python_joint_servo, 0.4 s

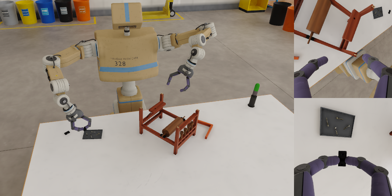R joints 98 43 -106 68 -69 29 32, 473 -315 107, 1 39 -92, 5 92 39, 10, tips 0 -15 130, 0 12 131. L joints 133 50 -119 106 -59 40 -138, 389 235 269, 0 -47 -88, -41 -81 43, 72, tips 0 50 146, 0 -39 142. Torso joints 452. Base. Camera 1525 -186 1006, -81 17 -56, 21 98 1
right.servo_j([1.711, 0.750, -1.850, 1.194, -1.201, 0.498, 0.565])
right.gripper.move(0.010)
right.move_thumb(0.000, -0.015, 0.130)
right.move_index(0.000, 0.012, 0.131)
left.servo_j([2.325, 0.868, -2.078, 1.847, -1.030, 0.706, -2.413])
left.gripper.move(0.072)
left.move_thumb(0.000, 0.050, 0.146)
left.move_index(0.000, -0.039, 0.142)
torso.move(0.452)
base.move(0.000, 0.000, 0.000)

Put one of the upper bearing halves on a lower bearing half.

right.servo_j([1.614, 0.785, -1.622, 1.311, -1.152, 0.565, 0.847])
right.gripper.move(0.000)
right.move_thumb(0.000, -0.005, 0.124)
right.move_index(0.000, -0.004, 0.121)
left.servo_j([2.139, 0.962, -2.007, 1.788, -0.781, 0.754, -2.498])
left.gripper.move(0.051)
left.move_thumb(0.000, 0.036, 0.135)
left.move_index(0.000, -0.028, 0.131)
